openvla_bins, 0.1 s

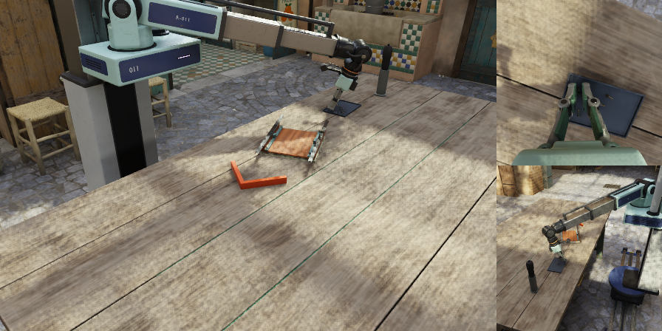R 328 -236 1589, -32 76 57, 33 -47 82, 10. Base. Camera 610, 0 -87 -50

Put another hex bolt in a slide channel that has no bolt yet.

128 128 128 128 126 127 27 128 128 128
